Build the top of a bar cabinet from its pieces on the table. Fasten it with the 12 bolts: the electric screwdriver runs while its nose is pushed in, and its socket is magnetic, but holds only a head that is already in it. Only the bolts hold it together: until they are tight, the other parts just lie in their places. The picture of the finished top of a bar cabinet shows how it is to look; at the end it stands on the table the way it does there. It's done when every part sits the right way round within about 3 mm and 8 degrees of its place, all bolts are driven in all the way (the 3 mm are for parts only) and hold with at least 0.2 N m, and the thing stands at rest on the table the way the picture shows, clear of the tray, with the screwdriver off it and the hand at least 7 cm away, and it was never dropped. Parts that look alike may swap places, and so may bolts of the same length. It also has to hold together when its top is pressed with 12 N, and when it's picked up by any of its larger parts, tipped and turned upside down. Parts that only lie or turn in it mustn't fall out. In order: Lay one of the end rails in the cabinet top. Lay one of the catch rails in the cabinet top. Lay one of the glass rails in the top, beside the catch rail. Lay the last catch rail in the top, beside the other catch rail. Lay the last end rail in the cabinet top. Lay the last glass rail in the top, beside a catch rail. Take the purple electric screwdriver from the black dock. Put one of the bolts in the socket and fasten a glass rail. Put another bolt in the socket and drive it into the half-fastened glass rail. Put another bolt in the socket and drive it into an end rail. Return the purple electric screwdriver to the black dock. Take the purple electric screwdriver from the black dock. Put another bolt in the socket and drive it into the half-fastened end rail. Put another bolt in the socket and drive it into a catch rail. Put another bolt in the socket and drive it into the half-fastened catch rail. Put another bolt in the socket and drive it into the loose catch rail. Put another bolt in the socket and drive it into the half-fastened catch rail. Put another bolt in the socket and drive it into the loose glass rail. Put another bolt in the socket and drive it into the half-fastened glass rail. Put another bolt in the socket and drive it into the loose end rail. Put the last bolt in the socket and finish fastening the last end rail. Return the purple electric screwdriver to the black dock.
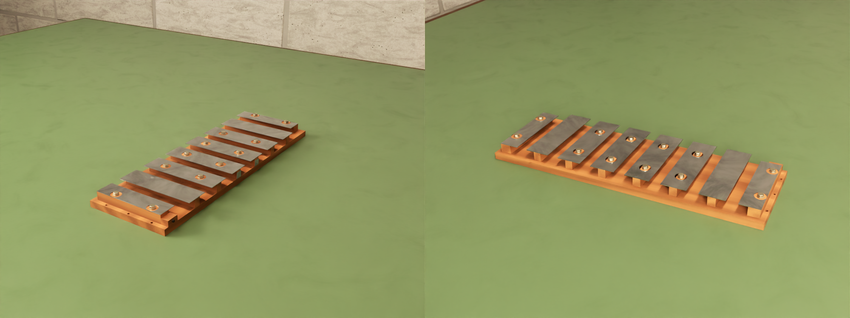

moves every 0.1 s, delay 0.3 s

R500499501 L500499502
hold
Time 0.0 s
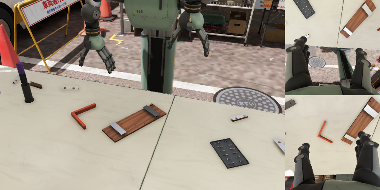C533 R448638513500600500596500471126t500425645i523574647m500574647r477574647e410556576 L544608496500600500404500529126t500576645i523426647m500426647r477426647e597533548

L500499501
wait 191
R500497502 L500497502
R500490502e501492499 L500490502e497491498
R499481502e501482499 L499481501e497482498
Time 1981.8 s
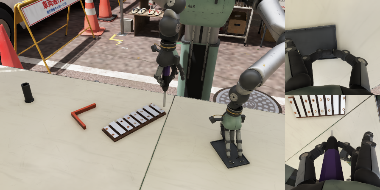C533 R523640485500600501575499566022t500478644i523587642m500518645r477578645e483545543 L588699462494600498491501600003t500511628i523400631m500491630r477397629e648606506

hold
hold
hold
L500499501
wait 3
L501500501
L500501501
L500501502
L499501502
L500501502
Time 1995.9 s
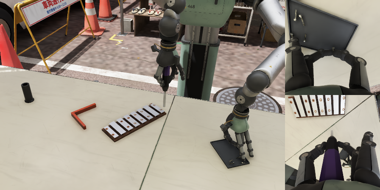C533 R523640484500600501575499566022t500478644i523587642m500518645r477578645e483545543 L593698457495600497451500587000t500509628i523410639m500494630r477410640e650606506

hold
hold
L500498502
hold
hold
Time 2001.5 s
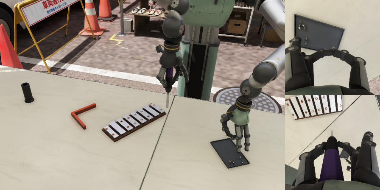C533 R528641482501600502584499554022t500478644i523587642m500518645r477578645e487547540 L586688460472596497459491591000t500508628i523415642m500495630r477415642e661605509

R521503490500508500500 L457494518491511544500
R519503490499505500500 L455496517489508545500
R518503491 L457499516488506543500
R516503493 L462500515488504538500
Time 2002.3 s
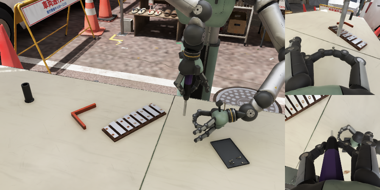C533 R546645474500600501593500537022t500478644i523587642m500518645r477578645e506551533 L550682473401511498498496600000t500508628i523415642m500495630r477415642e663633530

R500501502 L498500502t500498500i500504502r500505502
L500499501i500504502
Lr500502501
R499498502 Li500503501
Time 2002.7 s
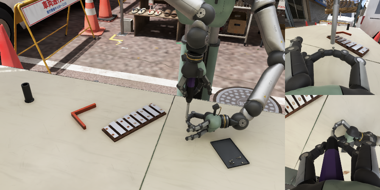C533 R547647473500600501593500537022t500478644i523587642m500518645r477578645e507552533 L546684474400500497497500600000t500508628i523418643m500495630r477420644e657637531

hold
hold
hold
hold
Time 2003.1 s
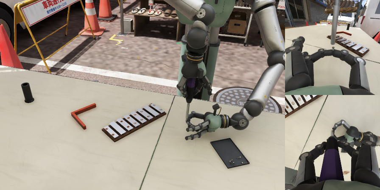C533 R547647473500600501593500537022t500478644i523587642m500518645r477578645e507552533 L546684474400500497497500600000t500508628i523422645m500495630r477422645e657637531

hold
hold
hold
hold
hold
hold
Lm500507495
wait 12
Rm500466482
hold
hold
Rm500466481
hold
hold
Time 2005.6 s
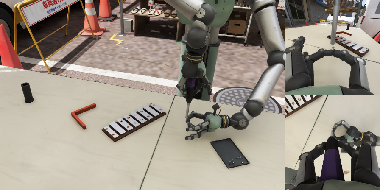C533 R547647473500600501593500537022t500478644i523587642m500518645r477578645e507552533 L546684474400500497497500600000t500508628i523423645m500495630r477422645e657637531

hold
Lt500499500
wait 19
R499499502501499500500
R499500503
R500501503500498500500
R500500502500497500500
R499500502
R499499502500499500500
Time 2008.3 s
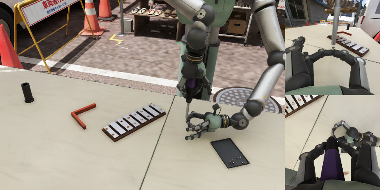C533 R547647474500600502592499539022t500478644i523587642m500518645r477578645e508552533 L546684474400500497497499600000t500508628i523423645m500495630r477422645e657637531

hold
hold
hold
hold
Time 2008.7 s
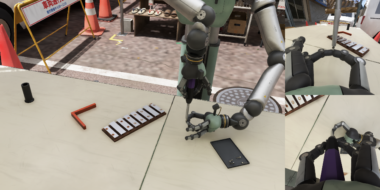C533 R547648474500600502591499541022t500478644i523587642m500518645r477578645e508552533 L546684474400500497497500600000t500508628i523423645m500495630r477422645e657637531

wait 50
R499499502500498500500
R499500502500493500500
R499501502500491500500
R499502503500494500500
R499502503
hold
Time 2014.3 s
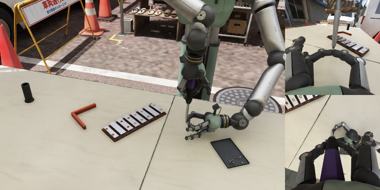C533 R547649474500600502588499548022t500478644i523587642m500518645r477578645e508552533 L546684474400500497497500600000t500508628i523423645m500495630r477422645e657637531

hold
hold
hold
hold
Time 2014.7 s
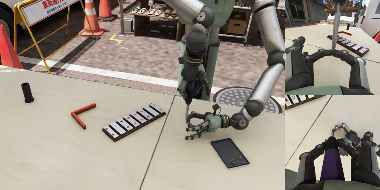C533 R547649474500600502587499550022t500478644i523587642m500518645r477578645e508553532 L546684474400500497497499600000t500508629i523423645m500495630r477422645e657637531

Lt500496497i500498499m500504498r500499500
Li500499500
Lt500496498r500501500
hold
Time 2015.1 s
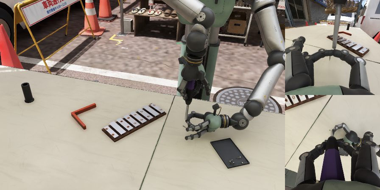C533 R547650474499600502587499550022t500478644i523587642m500518645r477578645e508553532 L546684474400500497497500600000t500509629i523423645m500496629r477422645e657637531

Li500501500
hold
hold
hold
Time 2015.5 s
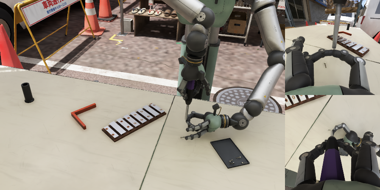C533 R547650474500600502587499550022t500478644i523587642m500518645r477578645e508553532 L546684474400500497497500600000t500507628i523422645m500496629r477423645e657637531

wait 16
R500499501
R499498502
hold
hold
hold
hold
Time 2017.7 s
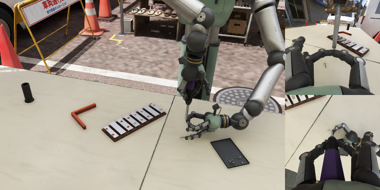C533 R547649474499600502587499550022t500478644i523587642m500518645r477578645e508553532 L546684474400500497497499600000t500507628i523422645m500496629r477423645e657637531

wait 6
R499497502
R499495502
R499493502
R500494502
R499495501
R499496501
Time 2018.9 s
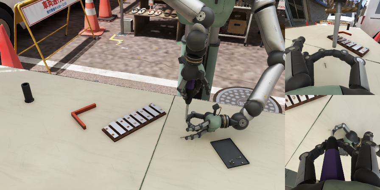C533 R547649474499600502587499550022t500478644i523587642m500518645r477578645e508552533 L546684474400500497497499600000t500507628i523422645m500496629r477423645e657637531

Rm500465480
hold
hold
hold
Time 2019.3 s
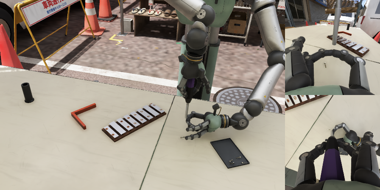C533 R547647474499600502587499550022t500478644i523587642m500518645r477578645e508551533 L546684474400500497497500600000t500507628i523422645m500496629r477423645e657637531

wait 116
Rt500523491
hold
hold
hold
Rt500523490
hold
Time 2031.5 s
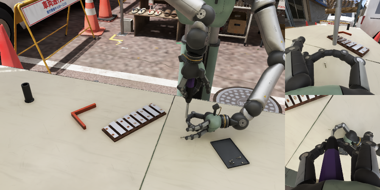C533 R547647474500600502587499550022t500478644i523587642m500517645r477578645e508551533 L546684474400500497497500600000t500507628i523422645m500496629r477423645e657637531

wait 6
R497498504 L500499501500500497500t500498499i500497499m500503498r500497499
R492497507500499500500 L500498500501500492500t500501500i500487493m500499500r500487493
R484497511500498500500 L500497500503500483500t500505501i500484491m500494501r500480489
R477497515499497500500 L499497499505499474500t500505501i500482489m500493501r500482489
R470497520499497500500 L499497499507498466500i500485489m500495501r500487490
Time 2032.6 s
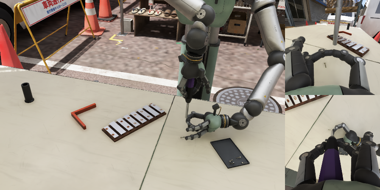C533 R546647475499600502587499550022t500478644i523587642m500517645r477578645e506551533 L547684473400503497497499600000t500507628i523421644m500496629r477421644e659636531

R465498525500497500500 L498497499508497459500
R462499527500496499500 L499498499507496456500r500496496e475464461
R460500527500495499500 L498498497506495455500t500501500i500497497r500498498
R460500527500496500500 L498499497505494455500
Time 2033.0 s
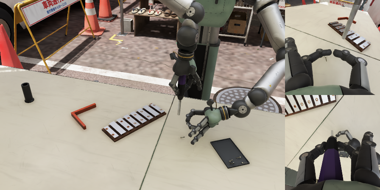C533 R537647480499600501585500553022t500478644i523587642m500517645r477578645e495549536 L546684473407537498494492600004t500511629i523401632m500490630r477401632e664629526

R460499527500496500500e466494524 L497501497504493455500
R462499527499496500500 L497502498502493460500i500496496r500498498
R464499527499496500500 L497504499501495468500i500497497r500495495
R468500524500496500500 L499506500501497478500
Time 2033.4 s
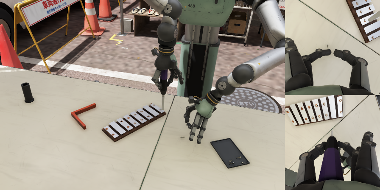C533 R518647493500600501581500559022t500478644i523587642m500517645r477578645e473546548 L547685471456590499478490597005t500512629i523400632m500489631r477402633e637610506

R473499520500496500500 L500505501500498487500
R480499515 L501504502500499494500i500497498
R487498510500499501500e493498510
R493497505500499501500
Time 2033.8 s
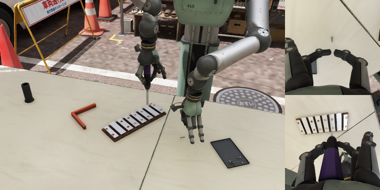C533 R501648503501600500577500564022t500478644i523587642m500517645r477578645e460546559 L547688470497600500468499595005t500512629i523400632m500489631r477402634e609601506

R498497503
hold
R501499501
hold
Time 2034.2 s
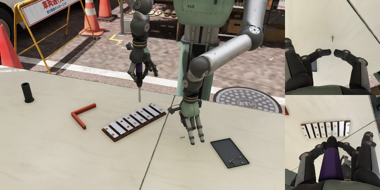C533 R496648506500600499576500566022t500478644i523587642m500517645r477578645e457545563 L547689470500600500468500595005t500512629i523398630m500489631r477402633e607601507

hold
hold
hold
hold
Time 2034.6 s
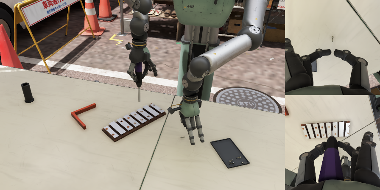C533 R496648506500600500576500566022t500478644i523587642m500517645r477578645e457545563 L547689470500600500468500595005t500512629i523398629m500489631r477402633e607601507

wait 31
Rm500466481
hold
hold
hold
hold
hold
hold
hold
Rt500524490
hold
hold
hold
hold
hold
hold
hold
hold
hold
hold
hold
hold
hold
hold
hold
hold
hold
L501501501
L500505500499499501500
L499512500499499502500
L497517499499500503500e497505504
L497519499499500503500
L497518499499499503500
